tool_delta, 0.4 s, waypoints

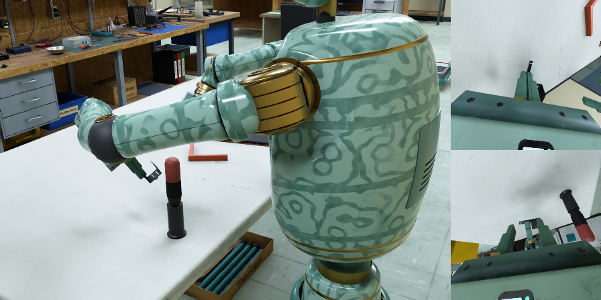R -123 468 1230, -48 81 -33, 57 1 -82, 45. L -238 546 1161, 42 86 28, 74 -51 45, 1. Base. Camera 648, -1 38 92, 100 2 0

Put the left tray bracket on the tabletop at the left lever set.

R495506521500496504500 L519552518486499496499
